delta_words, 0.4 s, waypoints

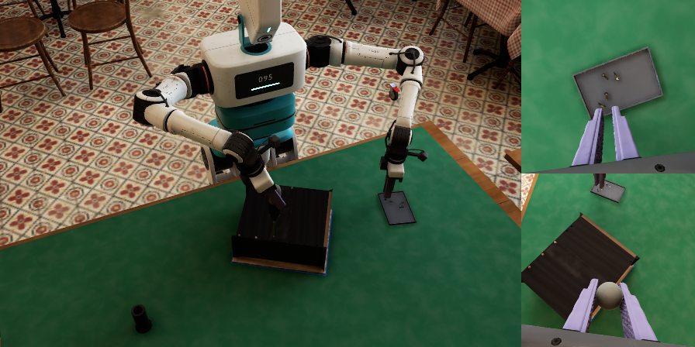R 29 1095 982, 38 91 15, 37 0 -93, 33. L 425 1345 1232, 0 100 0, -9 0 -100, 15. Base. Camera 2160, -1 71 70, 100 2 0

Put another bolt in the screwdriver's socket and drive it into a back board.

R right 0 close 33 L right 1 down 12 away 1 tipaway 0 B500500500
